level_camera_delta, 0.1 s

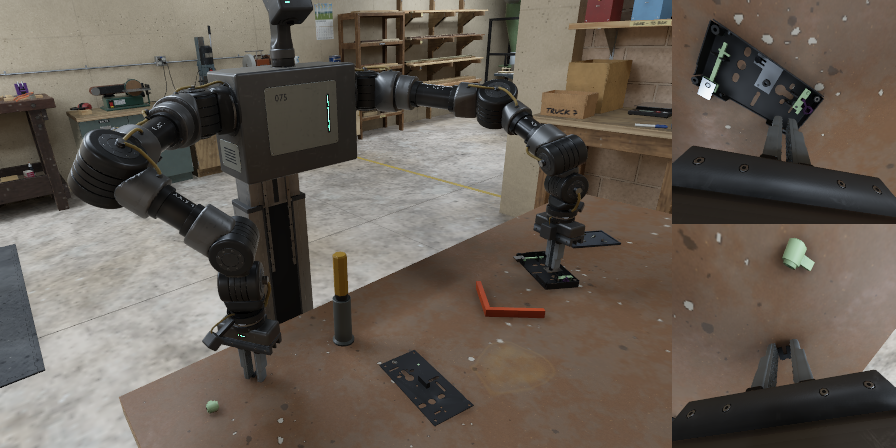R -188 610 705, 0 100 0, -93 0 36, 18. L 530 565 1023, 0 100 0, 40 0 -91, 7. Base. Camera 624, -2 39 92, 100 5 0

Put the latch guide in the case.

R500478504501501498497 L488480501500502500501 B500500500
